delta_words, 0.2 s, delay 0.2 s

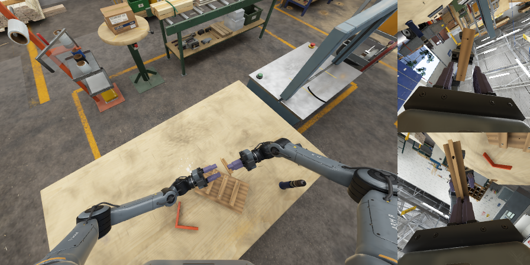R 163 688 135, -91 17 -37, 39 63 -67, 5. L 94 719 125, 91 -17 37, -39 -64 66, 46. Base. Head 0 64. Camera 929, 0 90 44, 100 0 0

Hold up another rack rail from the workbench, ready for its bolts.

R left 2 tipaway 0 close 5 L left 1 near 1 tipaway 0 B499501501 E501500
